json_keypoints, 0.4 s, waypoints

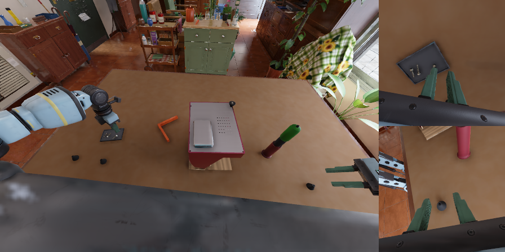R 356 -531 94, 7 74 -67, 98 -17 -9, 43. L 502 435 70, -8 4 -100, -50 -87 0, 19. Base. Camera 157 8 604, 60 6 -79, 11 -99 0
{"right": {"points": [347.7, -620.4, 173.9, 324.8, -526.0, 96.7, 386.8, -536.7, 91.0]}, "left": {"points": [511.7, 429.9, 189.5, 492.5, 417.7, 70.0, 512.2, 451.9, 69.9]}, "base": [0.0, 0.0, 0.000]}

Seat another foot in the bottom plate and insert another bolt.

{"right": {"points": [335.1, -625.7, 127.0, 312.5, -533.8, 46.7, 375.3, -540.3, 46.3]}, "left": {"points": [510.0, 445.9, 164.0, 489.7, 434.6, 44.6, 509.3, 468.8, 44.6]}, "base": [0.0, -0.1, 0.000]}
